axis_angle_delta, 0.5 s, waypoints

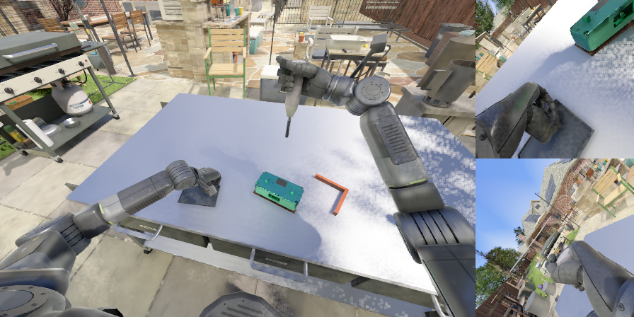R 569 48 445, -38 92 9, 92 38 3, 0, tips 37 65 102, 19 34 74, 5 33 74, -9 28 70, -21 27 69. L 486 226 0, 1 0 -100, -94 33 -1, 0, tips 18 -40 106, 19 -54 107, 6 -43 70, -10 -41 62, -22 -40 56. Base. Head 14 41. Camera 105 21 599, 68 18 -71, 24 -97 -1

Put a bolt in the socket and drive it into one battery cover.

right position: 0.0 0.1 0.0; rotation: -0.98 -0.21 -0.02 0.5; thumb: -0.3 0.9 -0.5; index: 0.1 1.1 -2.0; middle: -0.2 0.9 -2.0; ring: -0.1 1.4 -2.2; little: -0.1 1.1 -2.3
left position: -0.1 0.2 0.5; rotation: 0.39 0.92 0.00 0.5; gripper: 0.0; thumb: 0.0 -0.2 -0.1; index: 0.0 0.2 -0.1; middle: 0.0 -0.1 -0.3; ring: -0.1 -0.1 -0.2; little: 0.0 -0.1 -0.1
base: 0.0 0.0 0.0
head: -0.2 0.0
